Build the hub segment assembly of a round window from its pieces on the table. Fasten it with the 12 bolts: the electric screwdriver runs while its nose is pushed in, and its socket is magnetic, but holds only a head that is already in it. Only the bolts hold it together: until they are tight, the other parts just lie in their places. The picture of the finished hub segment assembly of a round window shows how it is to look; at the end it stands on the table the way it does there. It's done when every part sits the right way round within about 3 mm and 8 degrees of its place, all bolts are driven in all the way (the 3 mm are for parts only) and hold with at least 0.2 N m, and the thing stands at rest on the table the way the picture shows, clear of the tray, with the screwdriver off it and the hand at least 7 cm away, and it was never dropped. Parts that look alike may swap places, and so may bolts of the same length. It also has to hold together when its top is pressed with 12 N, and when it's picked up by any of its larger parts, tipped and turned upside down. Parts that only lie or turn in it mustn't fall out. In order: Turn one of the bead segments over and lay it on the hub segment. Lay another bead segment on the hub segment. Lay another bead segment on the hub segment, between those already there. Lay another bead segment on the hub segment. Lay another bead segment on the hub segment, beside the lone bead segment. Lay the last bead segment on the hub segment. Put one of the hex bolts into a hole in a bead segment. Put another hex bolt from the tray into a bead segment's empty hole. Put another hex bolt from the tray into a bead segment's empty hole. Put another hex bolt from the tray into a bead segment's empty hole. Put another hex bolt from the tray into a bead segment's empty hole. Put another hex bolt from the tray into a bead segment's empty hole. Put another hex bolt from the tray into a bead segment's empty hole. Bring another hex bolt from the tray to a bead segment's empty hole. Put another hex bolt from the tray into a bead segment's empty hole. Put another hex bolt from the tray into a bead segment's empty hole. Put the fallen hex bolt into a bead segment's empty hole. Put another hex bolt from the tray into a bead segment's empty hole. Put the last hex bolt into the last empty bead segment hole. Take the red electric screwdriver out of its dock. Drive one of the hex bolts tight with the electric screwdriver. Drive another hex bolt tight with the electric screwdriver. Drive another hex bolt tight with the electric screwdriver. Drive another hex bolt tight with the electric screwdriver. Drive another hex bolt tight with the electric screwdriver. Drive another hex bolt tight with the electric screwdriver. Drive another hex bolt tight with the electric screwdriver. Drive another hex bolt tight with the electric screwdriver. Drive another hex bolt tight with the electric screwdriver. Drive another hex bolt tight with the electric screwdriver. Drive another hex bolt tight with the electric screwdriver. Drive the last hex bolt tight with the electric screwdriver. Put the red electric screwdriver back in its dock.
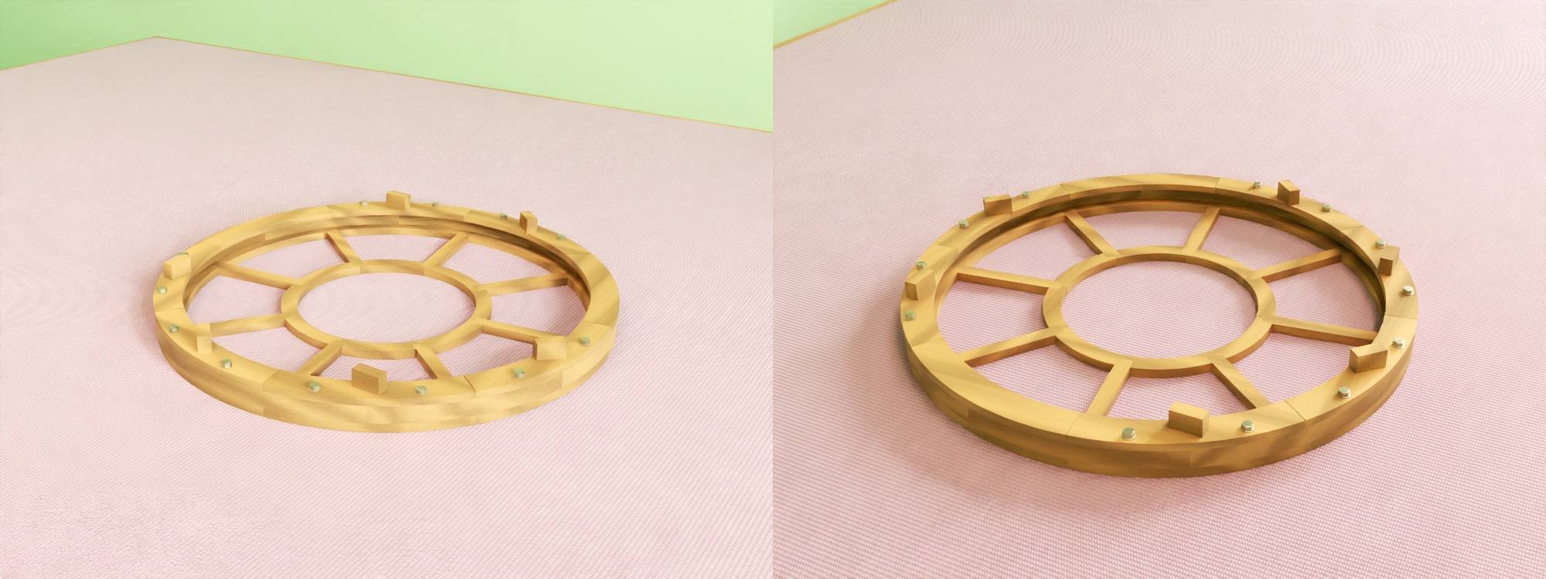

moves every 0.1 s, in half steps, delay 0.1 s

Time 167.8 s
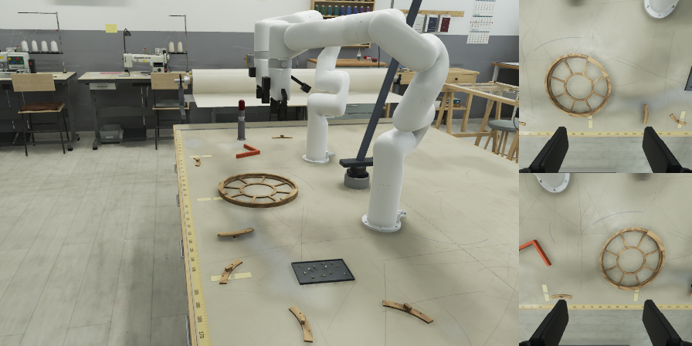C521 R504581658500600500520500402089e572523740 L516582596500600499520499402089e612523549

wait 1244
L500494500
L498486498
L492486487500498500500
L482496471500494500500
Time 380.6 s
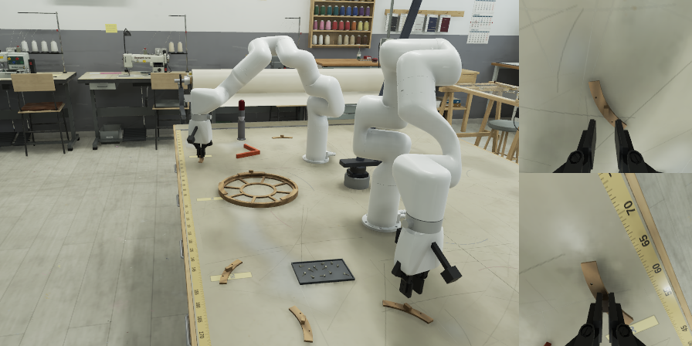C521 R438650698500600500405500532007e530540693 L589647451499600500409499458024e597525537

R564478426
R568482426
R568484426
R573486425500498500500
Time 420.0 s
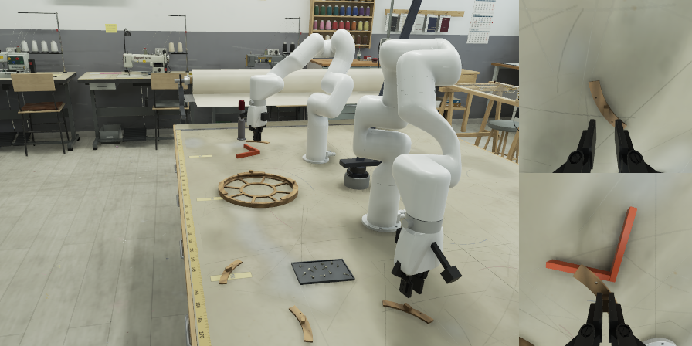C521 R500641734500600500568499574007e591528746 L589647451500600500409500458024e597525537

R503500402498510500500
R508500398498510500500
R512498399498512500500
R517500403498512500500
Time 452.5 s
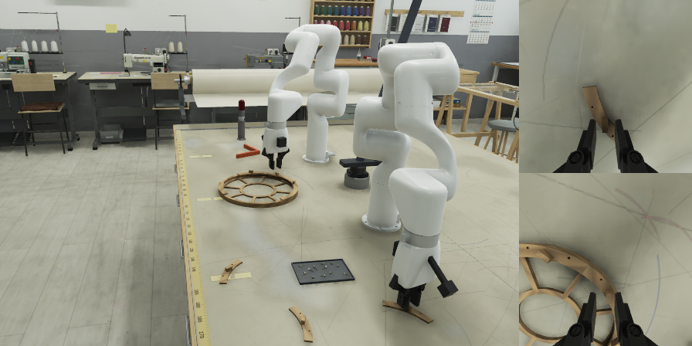C521 R518646658501600500589500545024e568521723 L589656451500600500409500458024e595528531

R448438543 L500510500
R443440549 L502506500500500500475
R436442554
R434446556
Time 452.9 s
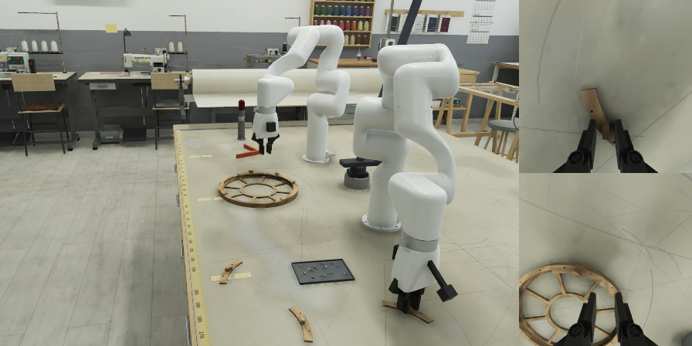C521 R507633668500600499589500545024e573522732 L589658451499600500409500458021e594529530

R433450560
R433448564
R439452564
R443456565e499502510
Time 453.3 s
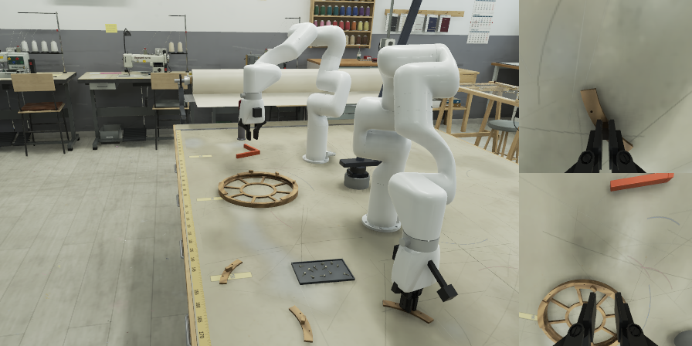C521 R493622680501600499589500545024e575522736 L589658451499600500409500458007e594529530

R445460567
R446464569
R445466575
R449466576
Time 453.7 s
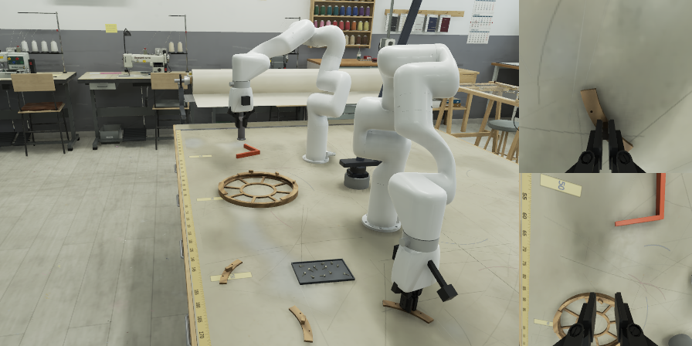C521 R481613696501600500589500545024e575523737 L589658451499600500409500458007e594529530

R451466580
R453472578
R457476581
R462482576500500502500
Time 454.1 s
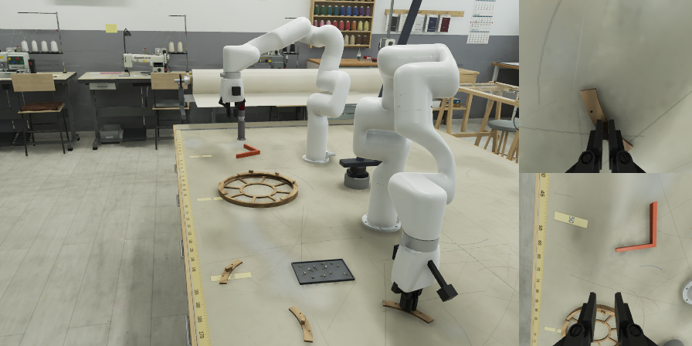C521 R470607713501600500589500545024e573522735 L589658451500600500409500458007e594529530

R471494565
R479508550
R488514529
R494516513
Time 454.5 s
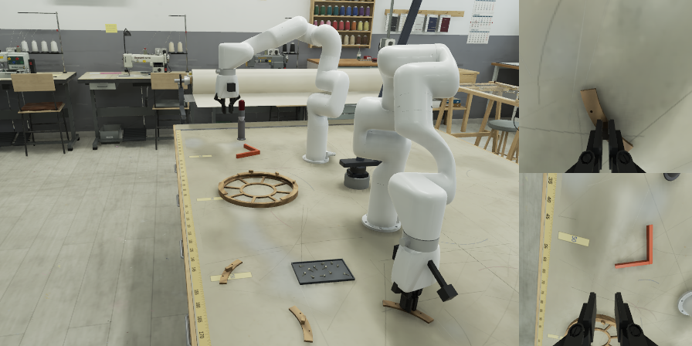C521 R465606725500600499589500545024e569522733 L589658451500600500409500458007e594529530

R497510504
R500506502
hold
hold
hold
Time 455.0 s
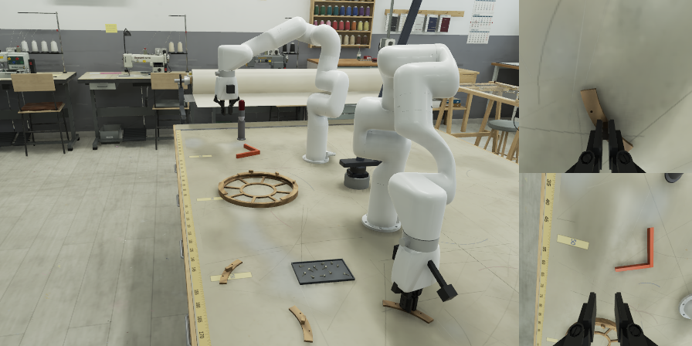C521 R464608726500600500589500545024e568522732 L589658451499600500409500458007e594529530

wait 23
L498496500
L496488503
L487480508500502500500
L476476515500506500500
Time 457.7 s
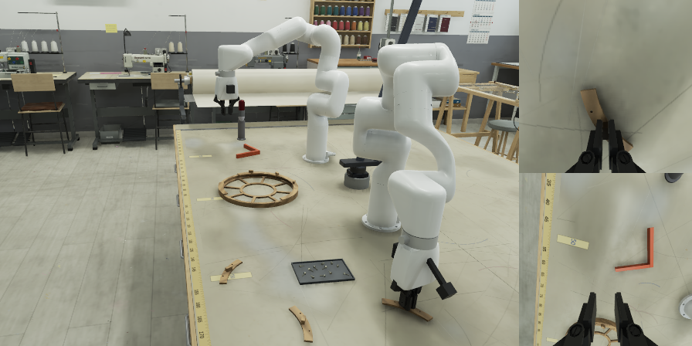C521 R464608726500600500589500545024e568522732 L588656451499600500409499458007e594528531

L458472525500516500500
L445470535500526500500
L434476544500532500500
L429478549500536500500
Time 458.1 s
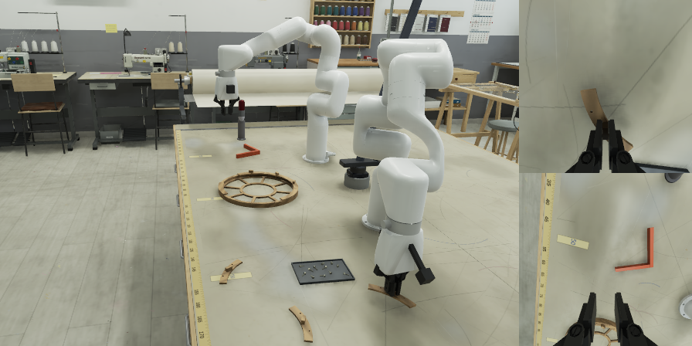C521 R464608726500600500589500545024e568522732 L579650457499600500404499471007e595525538

L428482555502538498500
L426484559502538500500
L428486559500536500500
L431490563500536500500
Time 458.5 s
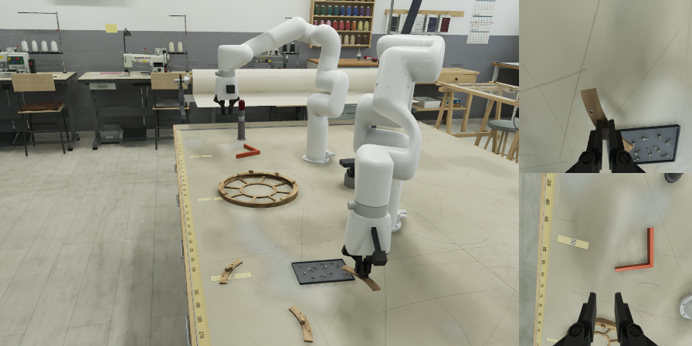C521 R464608726500600500589500545024e568522732 L563646469500600500400500498007e596523546

L433488566500536500500
L437490566502534500500
L437488566502534500500
L438492574500536500500
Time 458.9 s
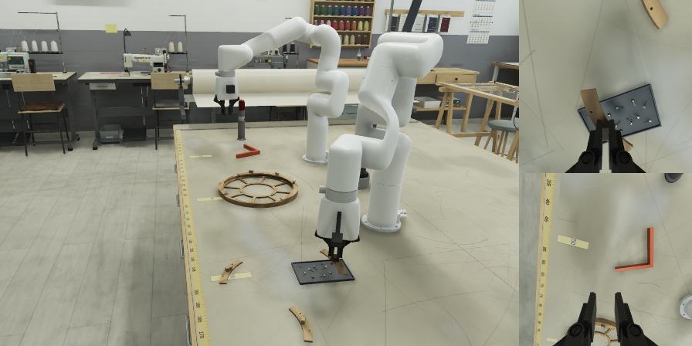C521 R464608726500600500589500545024e568522732 L549644483500600501403500524007e598522552

L439492577500534500500
L445494575500532500500
L445494575502534502500
L447496582502536500500
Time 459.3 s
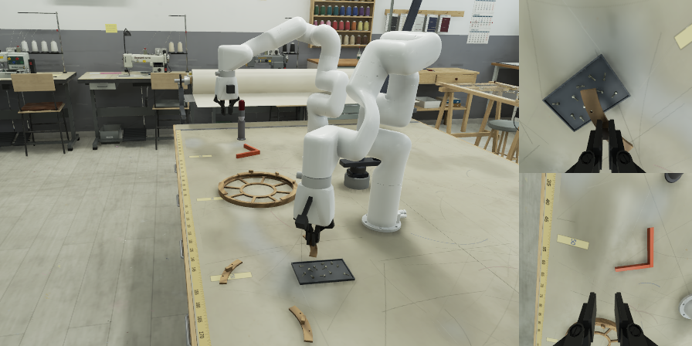C521 R464608726500600500589500545024e568522732 L536642499500600500412500548007e599521558

L451494580500536500500
L453496582500536500500
L459498583502534500500
L460498587502536500500
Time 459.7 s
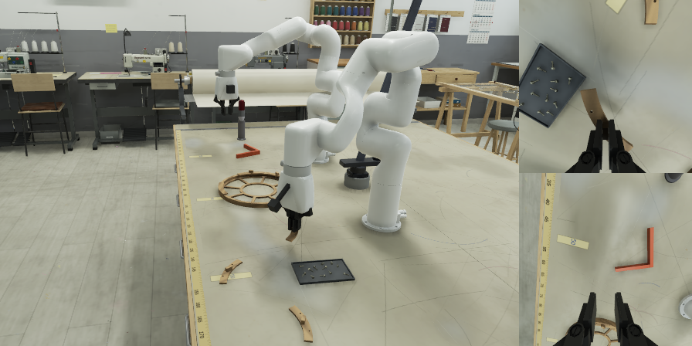C521 R464608726500600500589500545024e568522732 L526641517500600500428500570007e600521561

L462498586500536502500
L462500590500536500500
L466502586500534500500
L470504589502536500500
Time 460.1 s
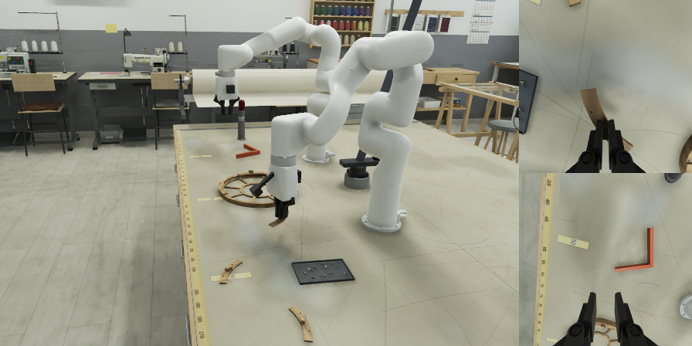C521 R464608726500600500589500545024e568522732 L517641536500600500449500586007e601521563

L476504588502536500500
L478502590500538500500
L480504592500538500500
L482504586502536500500
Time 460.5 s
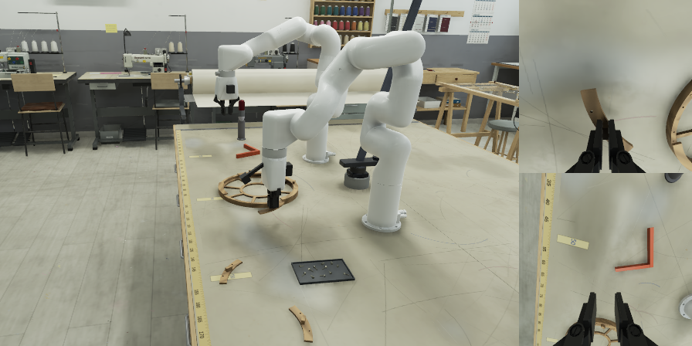C521 R464608726500600500589500545024e568522732 L512642555501600500475500597007e599521564

L486504589502540500500
L490506587500540500500
L492510586500540502500
L495516584500542500500
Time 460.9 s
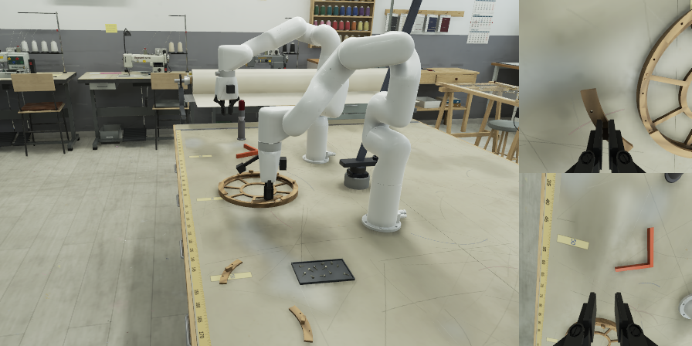C521 R464608726500600500589500545024e568522732 L509643574501600500504500600007e595522564

L497518568502536500500
L498520556502532500500
L501520534500520500500
L499520520500510500500
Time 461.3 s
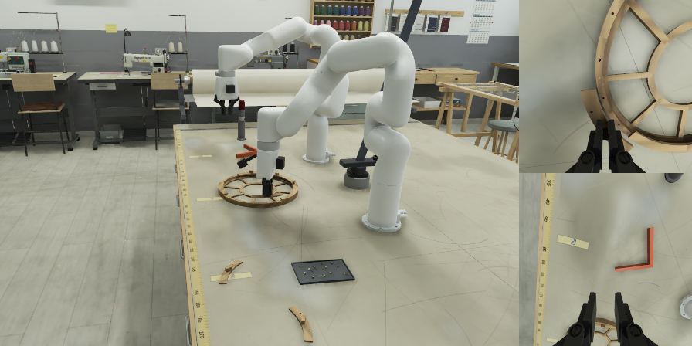C521 R464608726500600500589500545024e568522732 L509647588501600501529499596007e589523564

L499514510
L501510504
hold
hold
